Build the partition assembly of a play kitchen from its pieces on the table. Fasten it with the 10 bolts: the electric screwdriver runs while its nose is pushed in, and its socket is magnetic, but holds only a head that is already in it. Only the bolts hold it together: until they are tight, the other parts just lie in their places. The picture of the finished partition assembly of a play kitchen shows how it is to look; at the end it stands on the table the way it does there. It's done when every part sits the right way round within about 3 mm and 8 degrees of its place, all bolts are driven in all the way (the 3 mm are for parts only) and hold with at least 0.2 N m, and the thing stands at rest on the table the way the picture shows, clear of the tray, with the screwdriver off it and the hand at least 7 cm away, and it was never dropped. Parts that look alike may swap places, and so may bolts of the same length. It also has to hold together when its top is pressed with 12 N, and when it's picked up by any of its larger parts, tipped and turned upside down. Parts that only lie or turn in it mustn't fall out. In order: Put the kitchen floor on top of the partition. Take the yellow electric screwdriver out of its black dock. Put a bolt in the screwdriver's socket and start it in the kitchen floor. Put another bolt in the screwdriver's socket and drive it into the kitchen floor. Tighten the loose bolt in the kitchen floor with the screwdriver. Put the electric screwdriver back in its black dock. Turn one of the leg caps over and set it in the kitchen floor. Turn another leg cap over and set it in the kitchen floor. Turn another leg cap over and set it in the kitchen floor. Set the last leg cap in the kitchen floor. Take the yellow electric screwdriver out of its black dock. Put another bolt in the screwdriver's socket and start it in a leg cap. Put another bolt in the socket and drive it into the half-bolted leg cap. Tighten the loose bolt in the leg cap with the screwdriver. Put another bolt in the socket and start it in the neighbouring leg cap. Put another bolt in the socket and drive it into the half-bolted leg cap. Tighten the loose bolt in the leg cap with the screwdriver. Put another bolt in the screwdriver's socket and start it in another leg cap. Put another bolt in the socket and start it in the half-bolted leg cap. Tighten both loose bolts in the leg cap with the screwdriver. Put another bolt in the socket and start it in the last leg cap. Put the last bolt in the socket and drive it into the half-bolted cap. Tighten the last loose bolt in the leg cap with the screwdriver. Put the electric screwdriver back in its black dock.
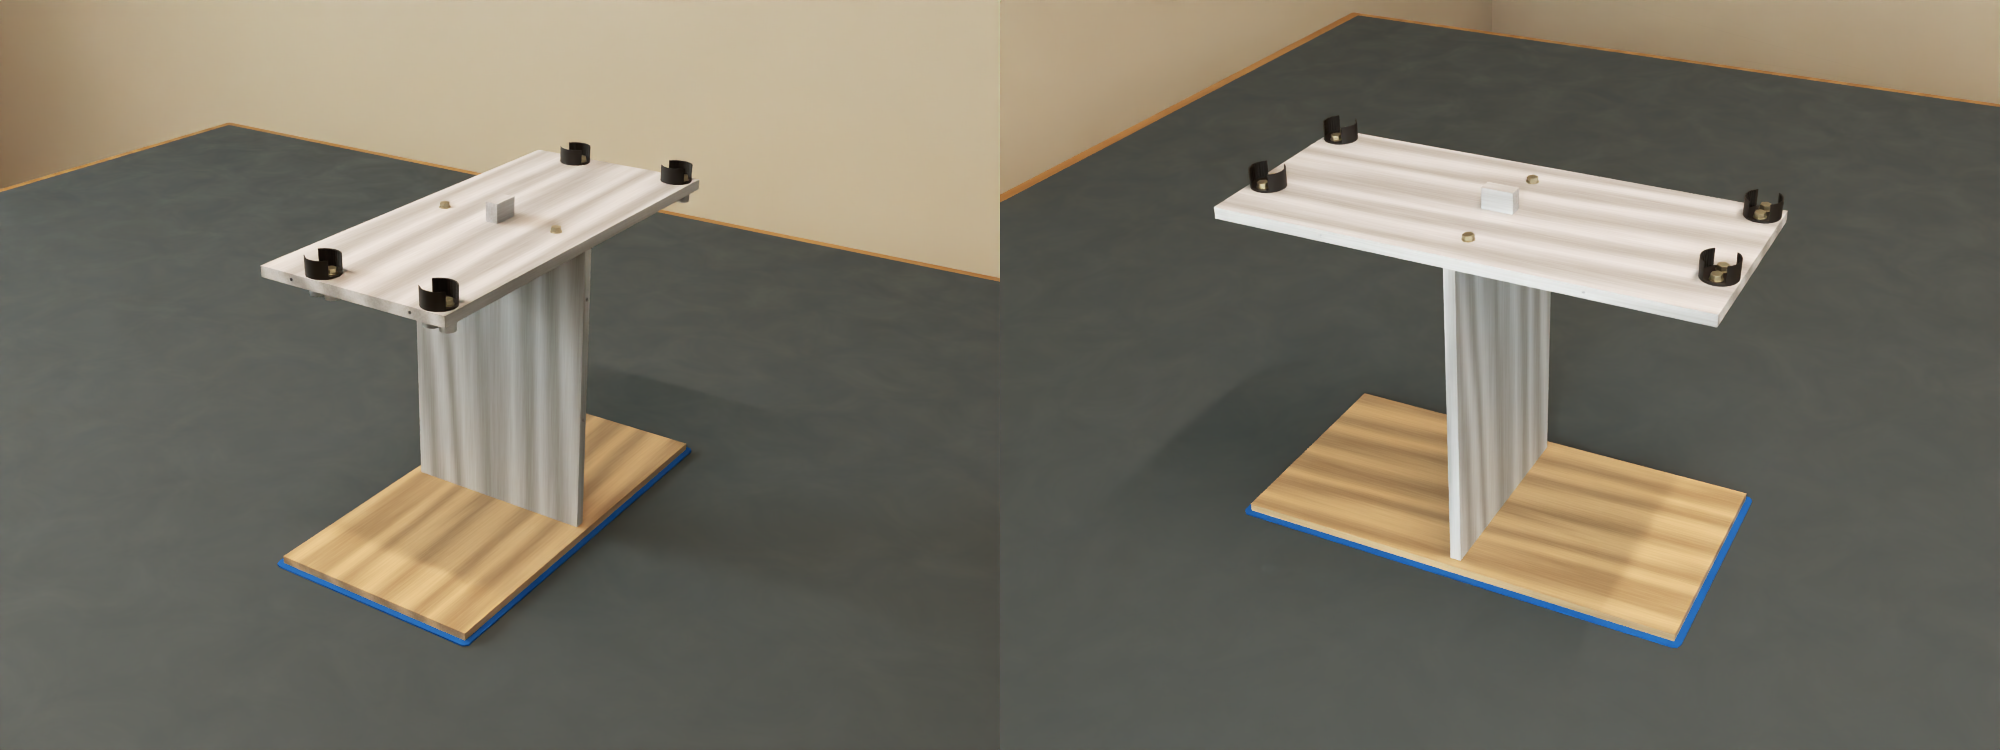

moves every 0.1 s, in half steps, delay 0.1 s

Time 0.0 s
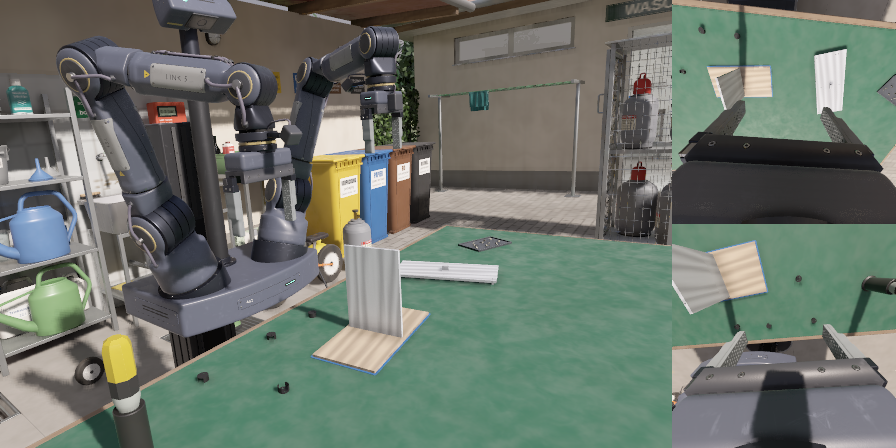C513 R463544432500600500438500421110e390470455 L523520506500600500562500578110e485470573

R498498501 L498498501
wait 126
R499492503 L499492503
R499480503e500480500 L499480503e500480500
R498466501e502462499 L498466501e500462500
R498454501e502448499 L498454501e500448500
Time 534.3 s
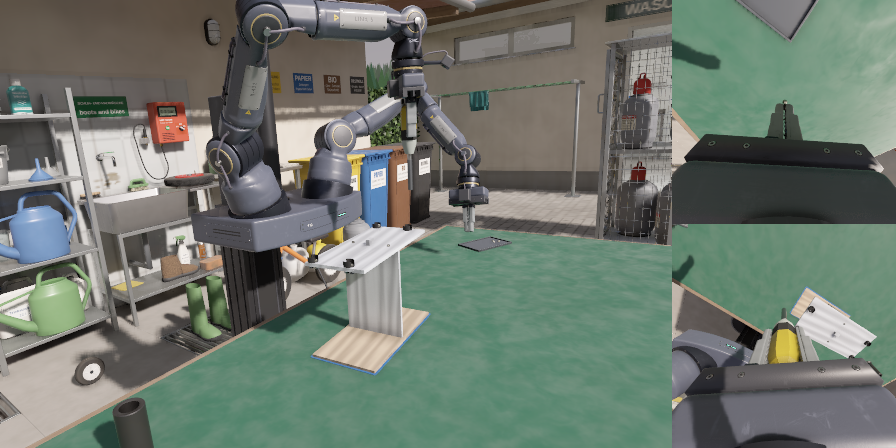C513 R541512503499600500504500400033e468451478 L591589570489591460575481437002e563484641

R560498532 L466476453467564477500
R549506525 L464476454465562473500
R537514517 L464476454464560469500
R519520510 L464474454463558468500
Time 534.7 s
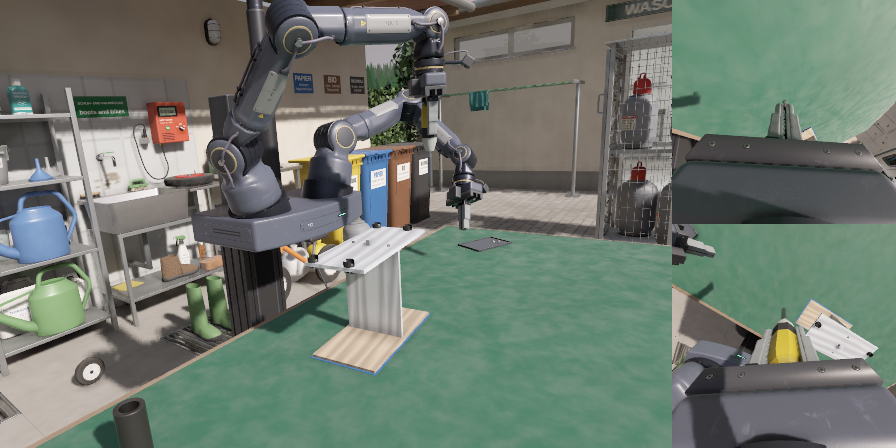C513 R553514509499600500504500400033e479455483 L585584561484582445534452419002e561495650

R506522504 L466474453464558465500
R498518501 L466474453463556463500
R496514500 L463474452462552459500
R498506501 L463474452459550458500
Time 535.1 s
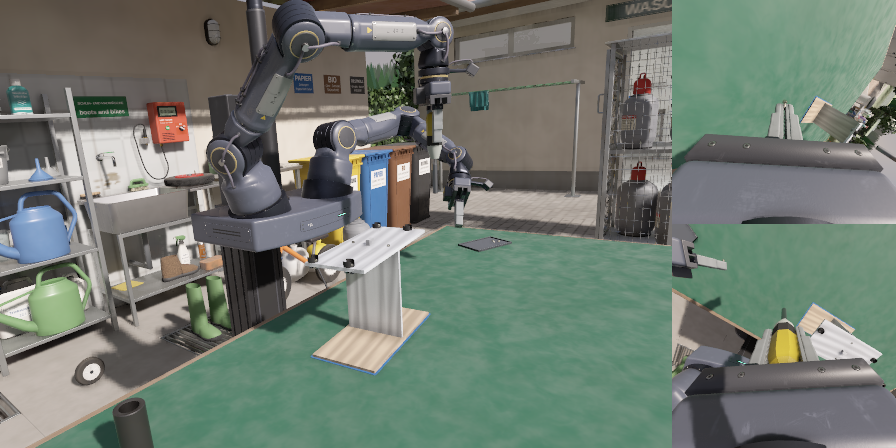C513 R554518510499600500504500400033e481457483 L578579551479570432486429431002e559509656

L466474453459548456500
L468476453460546454500
L466476453459542452500
L466474453458540450500
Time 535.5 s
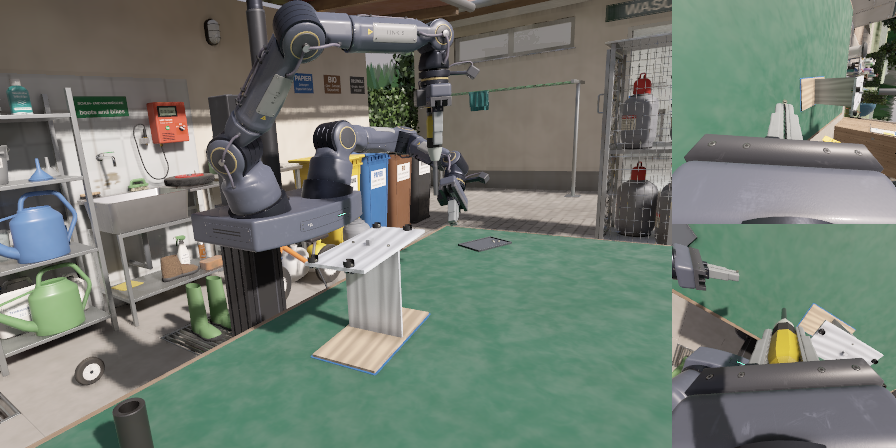C513 R554519510499600500504500400033e481457483 L571574540475555420443425466002e556527658

L467474455457536448500
R496498500 L467474457457534448500
L469472456457530446500
L469470454456528445500
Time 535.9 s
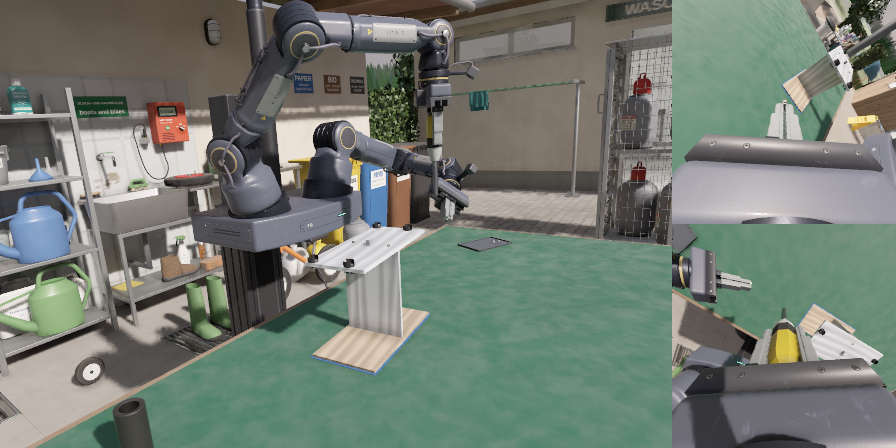C513 R554519510499600500504500400033e481457483 L565569531472539412415448504002e552545655

L467470451455526443500
L465468445459520446500
L465462441463516452500
L469458444473510466500
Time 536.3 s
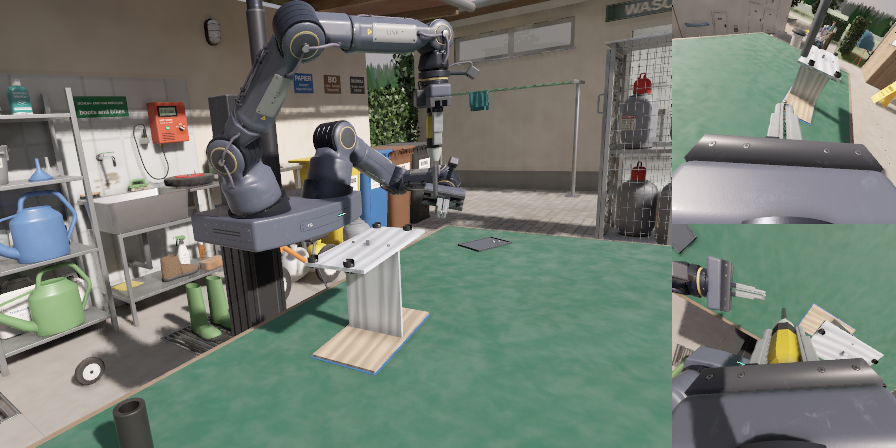C513 R554519510499600500504500400033e481457483 L559562520470523407405490528002e549560647

L477460453485506480500
L483468468493502492500
L490478480
L494488491
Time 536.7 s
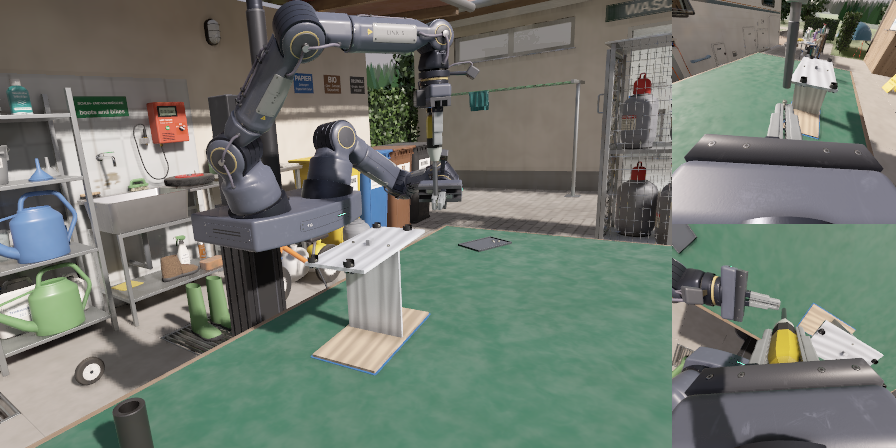C513 R554519510499600500504500400033e481457483 L555555513470519407405500531002e553560641

hold
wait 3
L497498499501500497500
hold
hold
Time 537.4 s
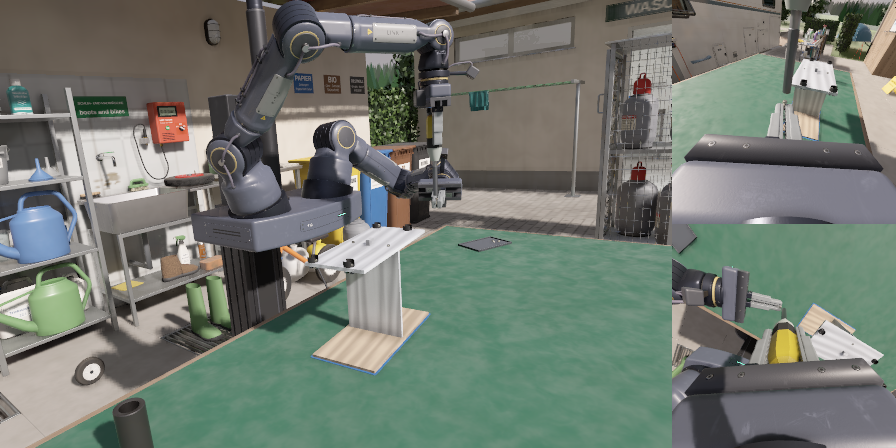C513 R554519510499600500504500400033e481457483 L555555512470519407405501531002e554559641

hold
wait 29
R500500504
R501502508
R500502511
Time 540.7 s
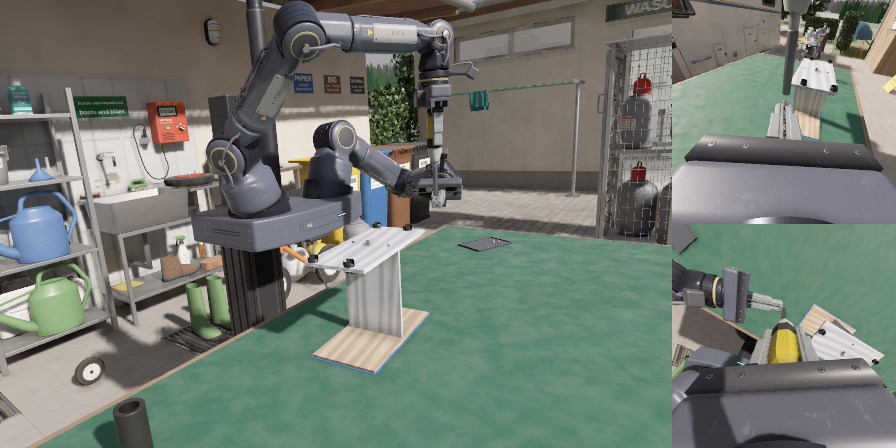C513 R555519511499600500504500400033e481457483 L555555512470520407405501531002e554559641

R499500509
R498502505
R498502501
R497502499
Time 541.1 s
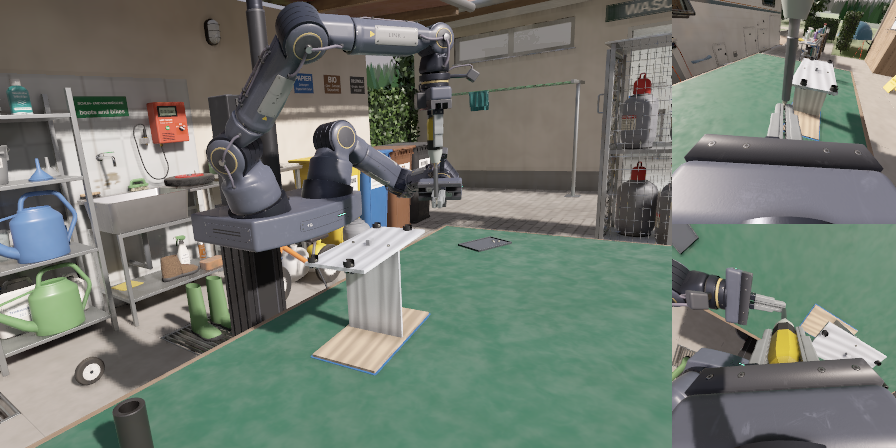C513 R555520512499600500504500400033e482457483 L555555512470520407405501531002e554559641

hold
hold
hold
hold
hold
hold
hold
hold
R496498500
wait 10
R498498501500516500500e503504497
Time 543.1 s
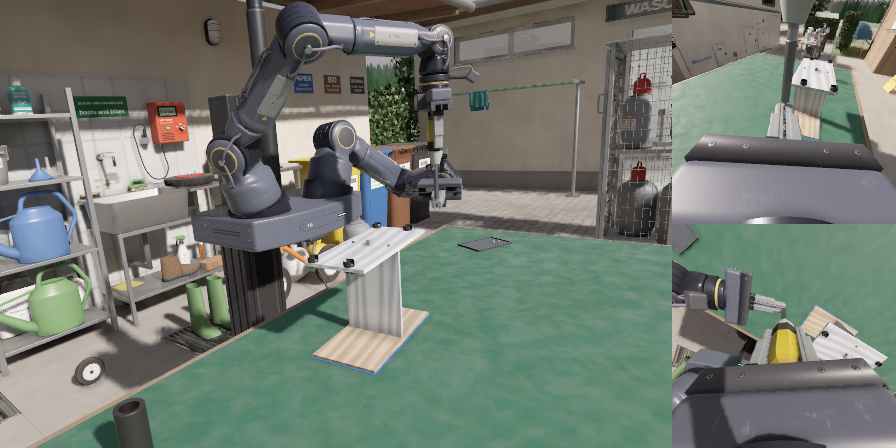C513 R555521512500600500504500400033e482457483 L555555512470520407405501531002e554559641

R499500503500534500500
R498500501500552500500
R499498498500562500500
R497496497501566497500
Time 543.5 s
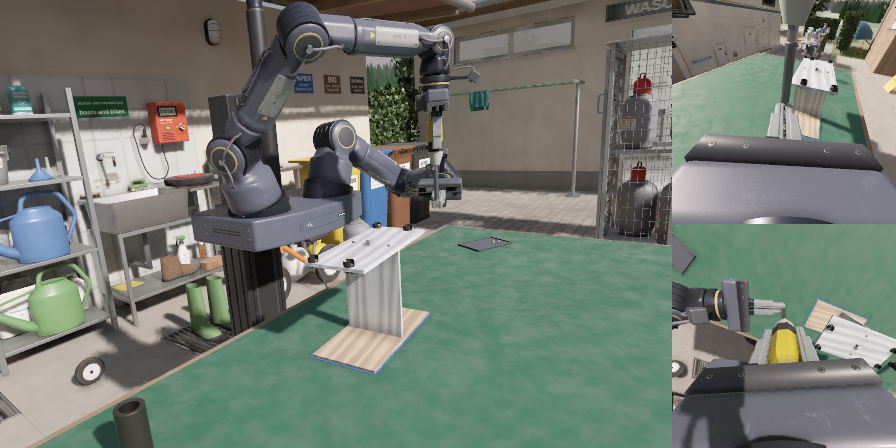C513 R555521512499600500476500403033e482457485 L555555512470520407405501531002e554559641

R494496496499566498500
R493496499499562498500 L496498500500500500500
R494498500497558499500 L496498502
R496498502497548499500e500498506
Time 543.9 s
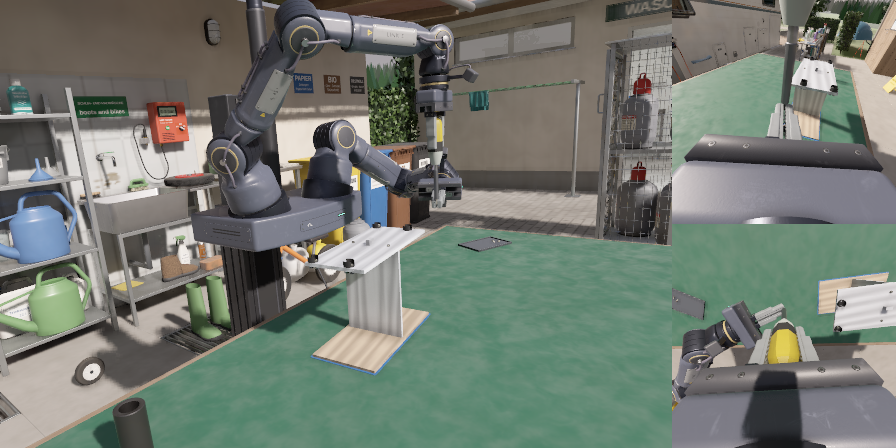C513 R555521512500600500435500424033e480453487 L555555512470519407405501531002e554559641

R498498501500536500500
R499500498500512500500
R499500498500486500500
R497500499500454500500
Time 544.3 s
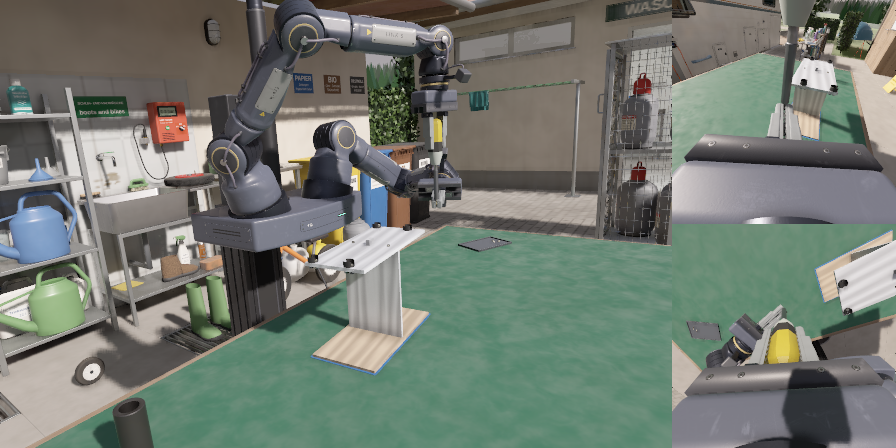C513 R555521512500600500422500437033e481454487 L555555512470520407405501530001e554559641

R497498499499430498500
R497498499499420498500
R497498499499426498500
R497498499500462500500
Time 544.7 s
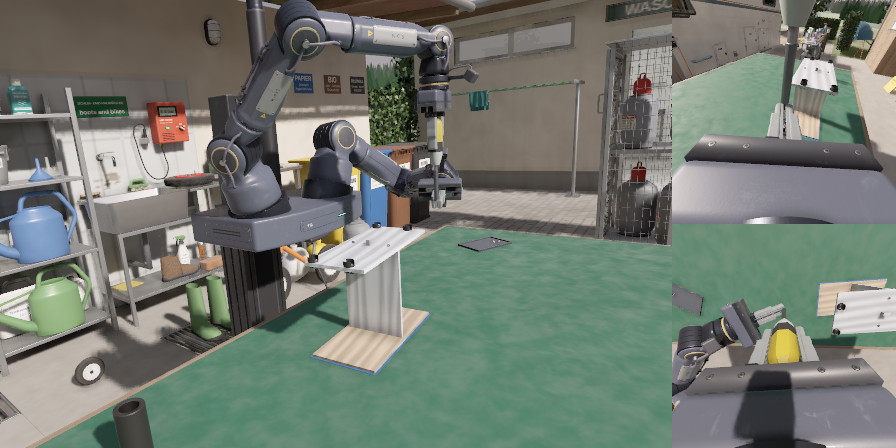C513 R555521512500600500461500408033e482456485 L555555512470520407405501530001e554559641

R497498499499508498500
R497498499499500498500
R498498501499460498500
R498498501499432498500e508518484
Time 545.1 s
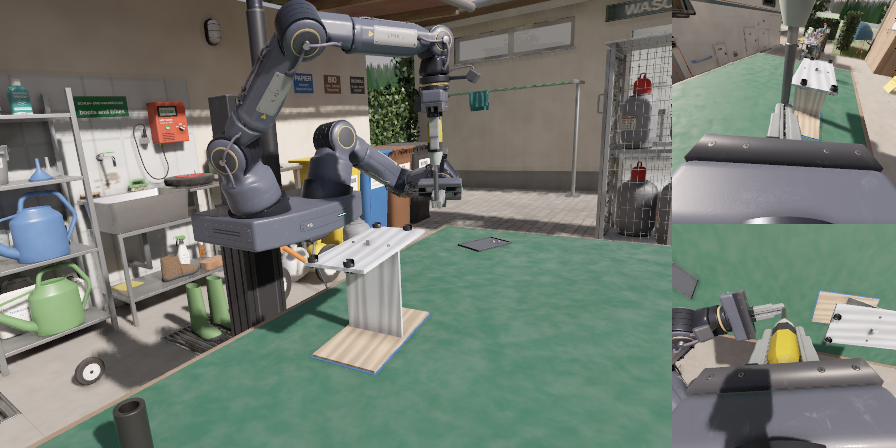C513 R555521512500600500473500404033e482456484 L555555512470520407405501530002e554559641

R498498501499426498500
R496498500500432500500
R496500500500440500500
R498500501499476498500
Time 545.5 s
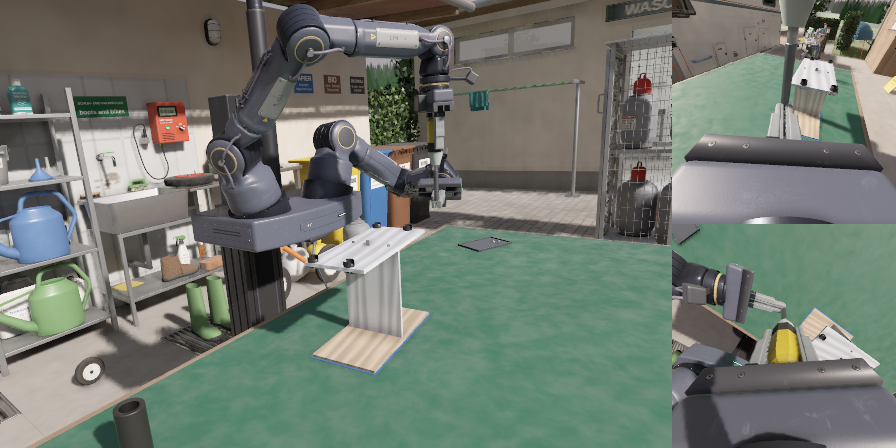C513 R555521512499600500523500403033e483459482 L555555512470520407405501530002e554559641

R498500501499516498500
R497498499500534500500
R497498499502534499500
R497498499499522498500
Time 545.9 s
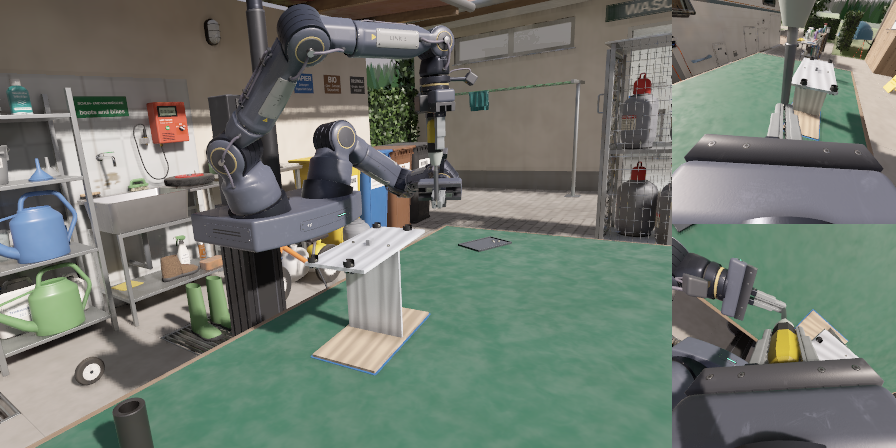C513 R555522512499600500514500401033e483459483 L555555512470520407405501530002e554559641

hold
hold
hold
hold
hold
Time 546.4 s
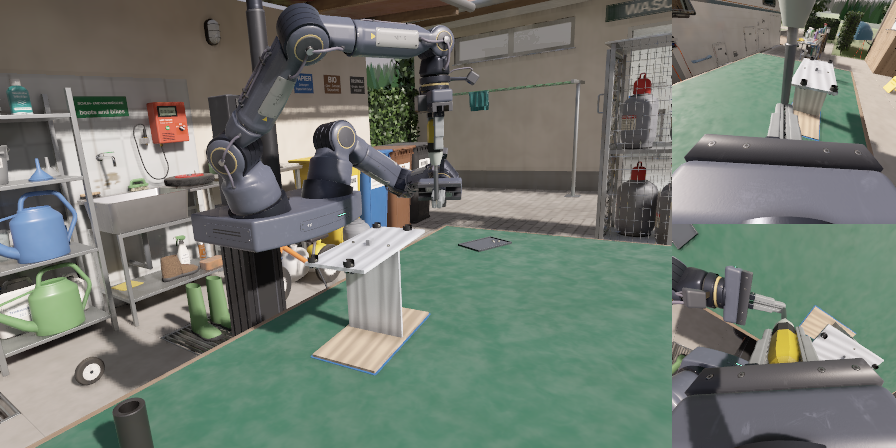C513 R555522512499600500508500400033e483458483 L555555512470520407405501530001e554559641

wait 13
L497498499500500500514
L497498499500500500509
hold
hold
R496496500 L496500502
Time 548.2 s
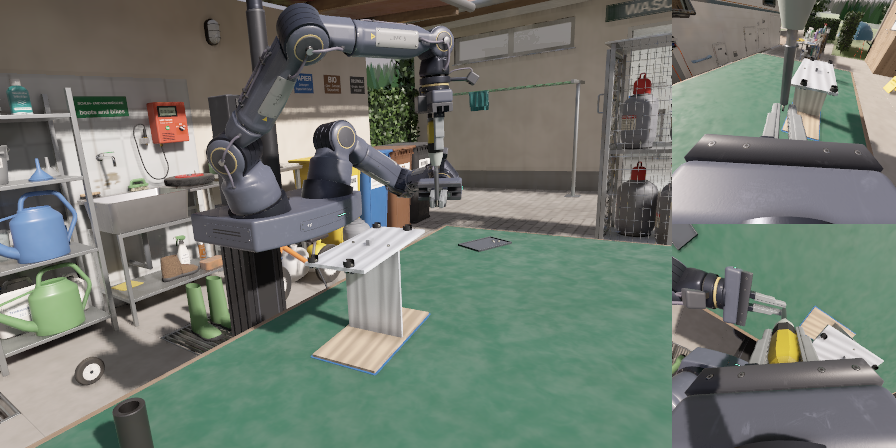C513 R555522512500600499508499400033e482458483 L555555512470520407405500530010e554559641

R496486500502500499500 L501504513
R494474500 L507506527
R485462495 L519512546506498509500
R472458490 L529518562514496518500
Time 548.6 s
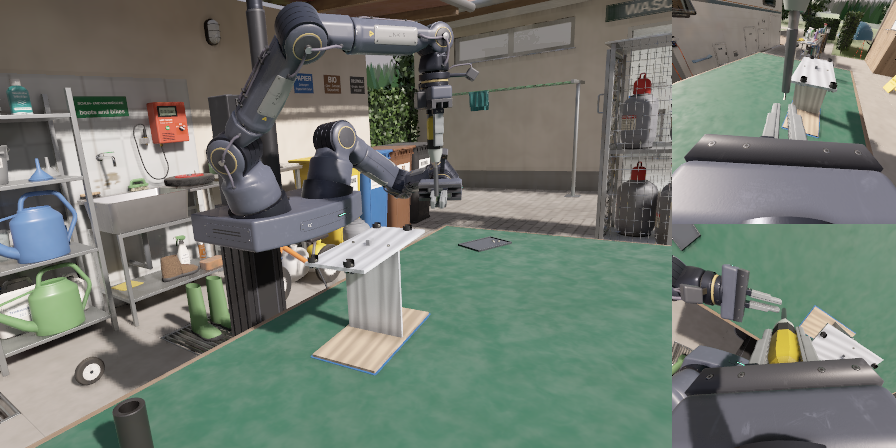C513 R554518512500600500508500400033e481457483 L557557517470520407405498530010e551560645

R450462477 L539522570528490532500
R427470465500502500500e432474471 L541522570538484545500
R413480455 L539522564545480553500
R407490451500502500500 L539522558546476555500
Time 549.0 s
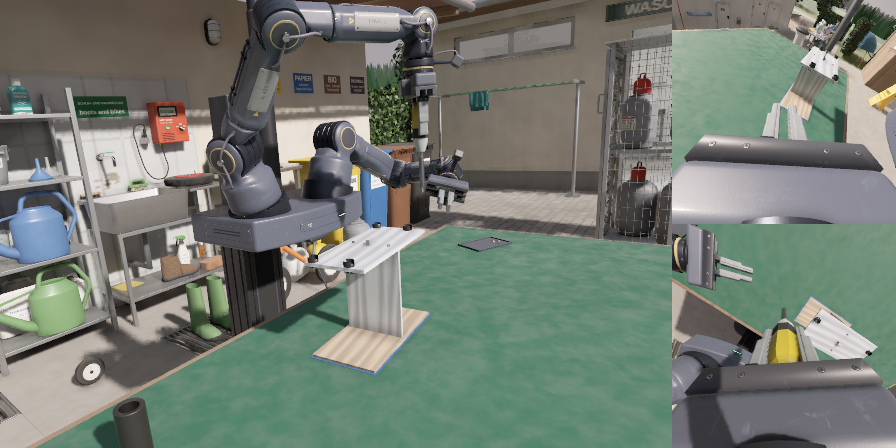C513 R541512505501600500507500400033e467451478 L566562532472534410408463515010e550547656

R403500453500502500500 L540520555546472555500
R407506456501504502500 L540522555547468552500
R413516460 L541522554547464552500
R423528464 L541522554546462550500
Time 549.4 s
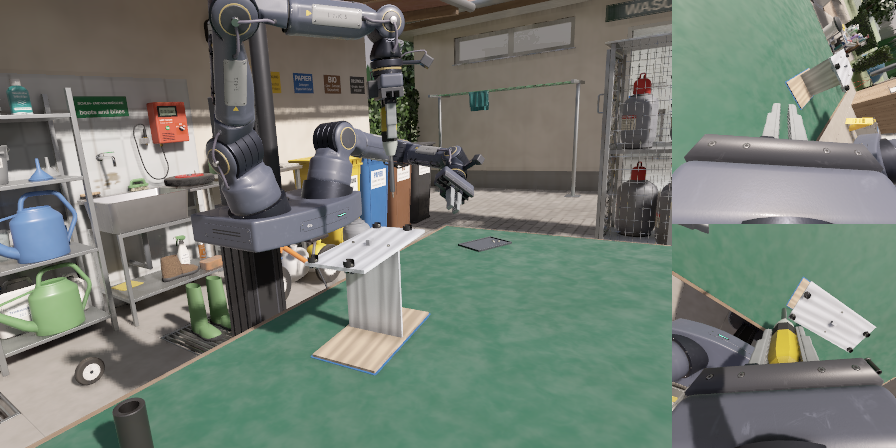C513 R522514496500600501505501400033e447445476 L575566544474552419430432478010e554528660

R445538475e454492497 L542524556546458548500
R471540488 L542524556544456545500
R490536496 L545526557543452543500
R496526500 L543524554542450539500e510434483
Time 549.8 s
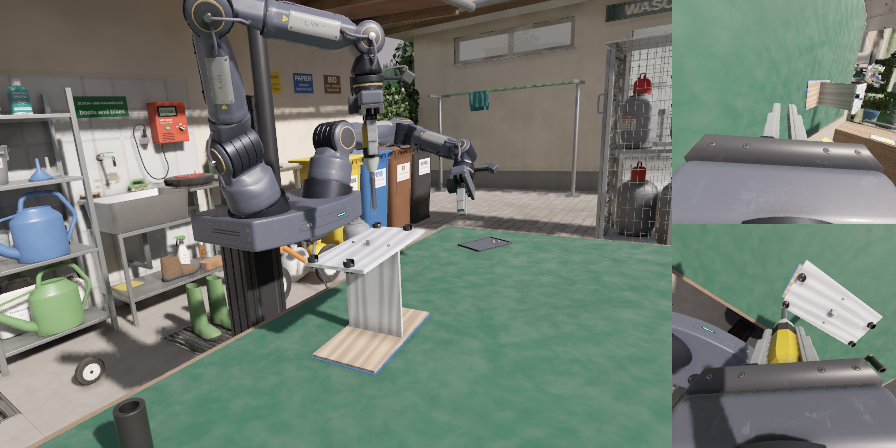C513 R515522492500600501505501400033e441444476 L585572556477568431469428438010e556510659

R496512502 L544524555543446537500
R496502502499502498500 L543526554542444535500
L541526554541442533500
R497496499 L541526554538440530490
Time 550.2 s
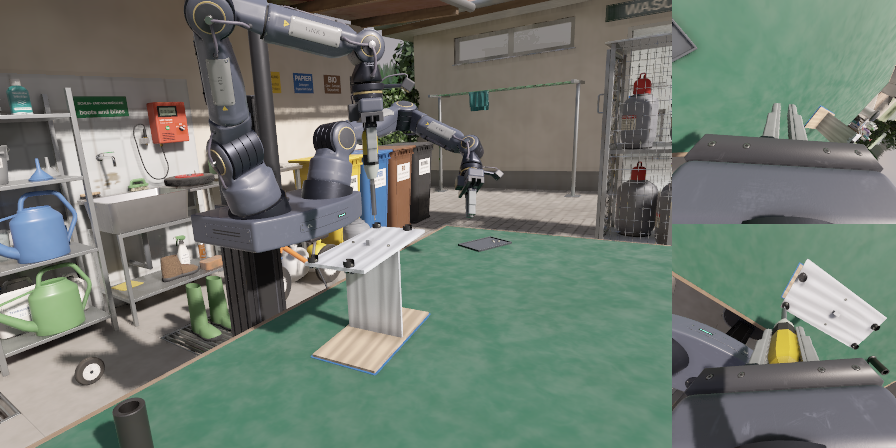C513 R515524493501600500504500400033e441445476 L594578567483582446517448416010e558497654

L541524554538438525500
L541524554538436524500
L543522552536436520500
L543524554535432518500
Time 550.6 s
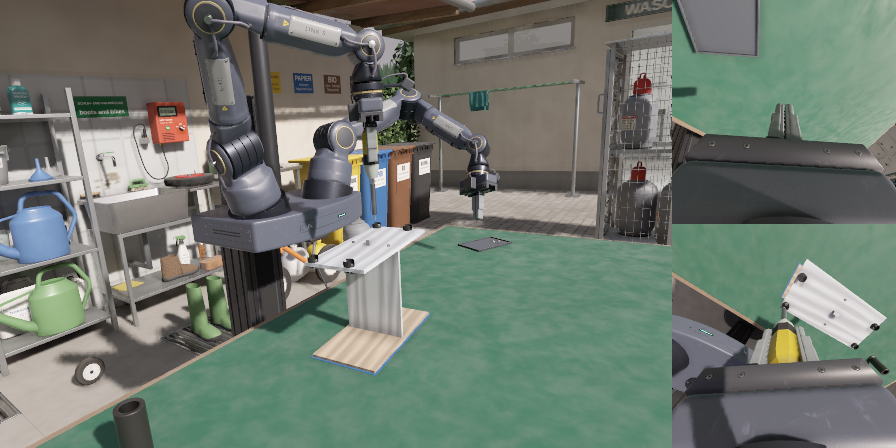C513 R515524492500600500504500400033e441445476 L603583579488592463562477425000e561488646

L543526552534432514500
L543528552534428510500
L543528552533428506500
L541528554531428502500
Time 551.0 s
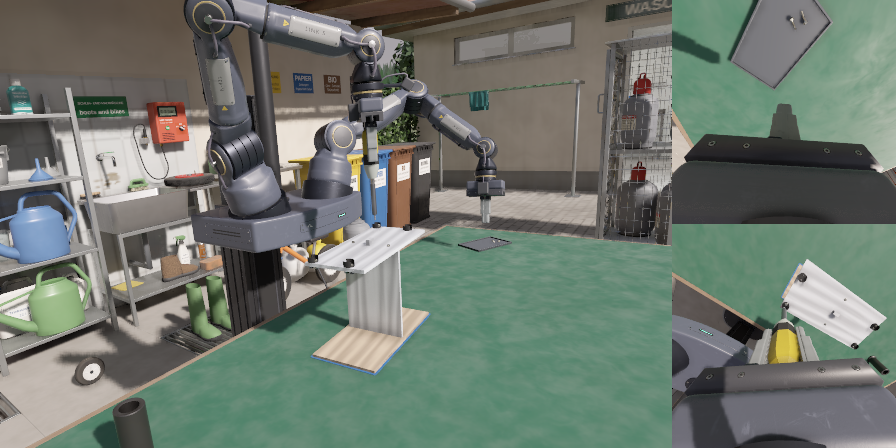C513 R515524492501600500504500400033e441445476 L612589590494598481593498462000e565484637

L543534558529432501500
L546540555525440498500
L537546543518458497500
L524546527511476495500
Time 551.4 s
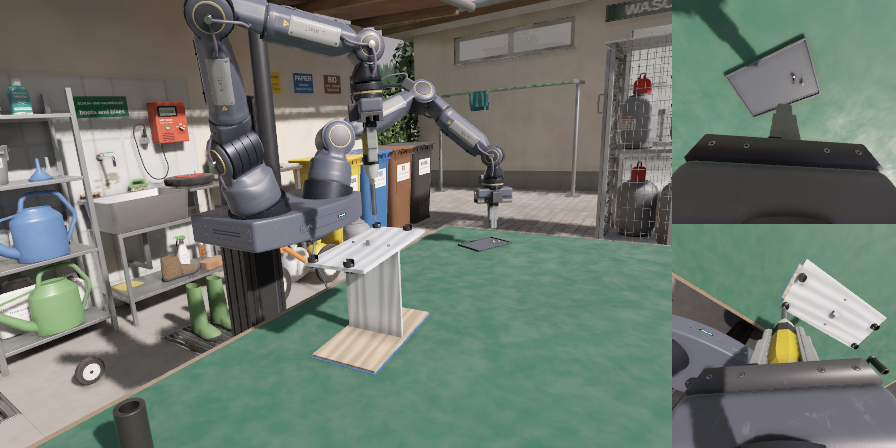C513 R515524492501600500504500400033e441445476 L621598601499600497600501504000e570488629

L510538513
L500526506502496499500
L496512502
hold
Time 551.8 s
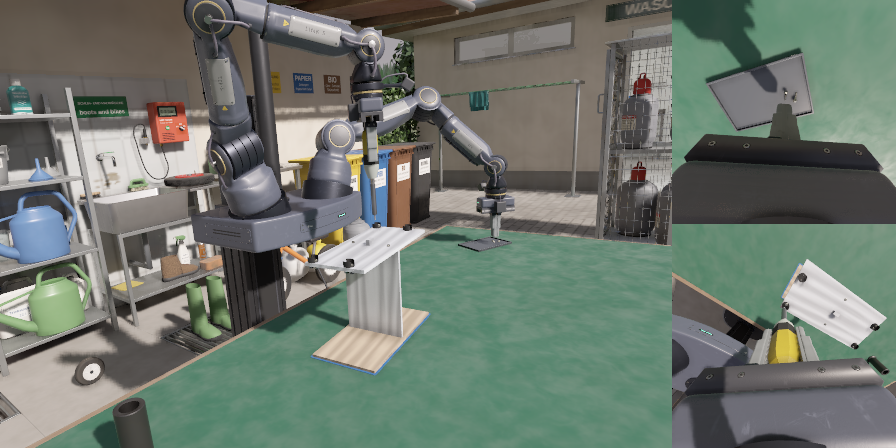C513 R515524492500600500504500400033e441445476 L623604603500600500600500509000e572492628

hold
hold
hold
hold
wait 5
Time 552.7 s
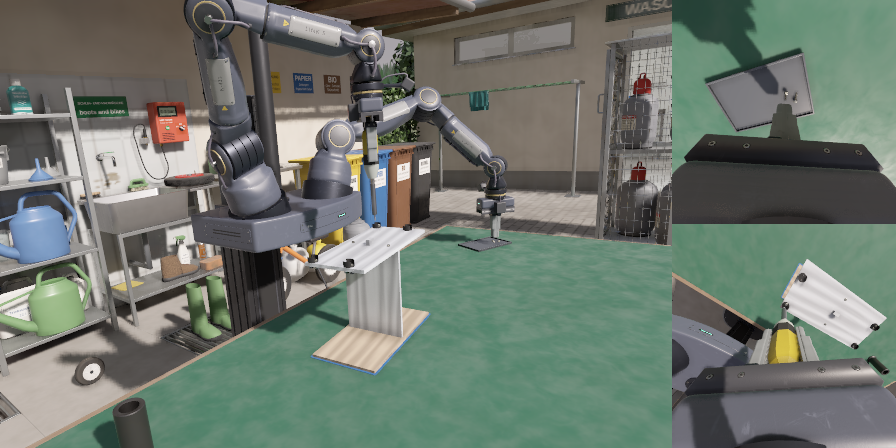C513 R515524492500600500504500400033e441445476 L623604603500600500600500509000e572492628

hold
hold
hold
hold
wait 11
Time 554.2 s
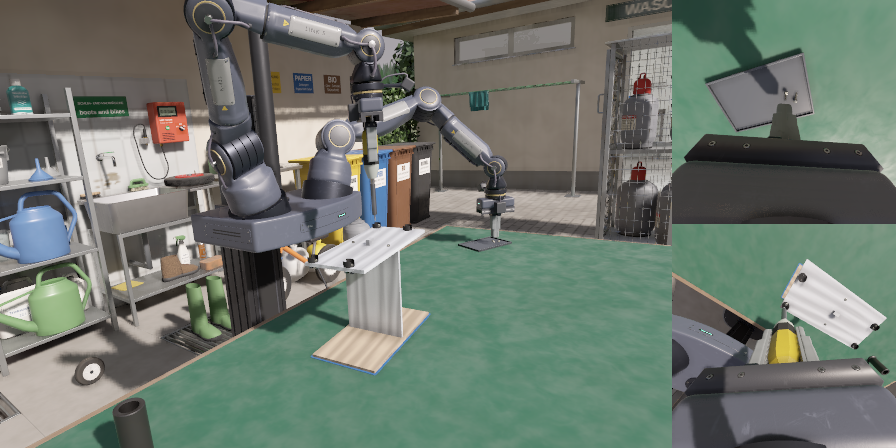C513 R515524492500600500504500400033e441445476 L623604603500600500600500509000e572492628

hold
R496502502
R496508502
R496512500
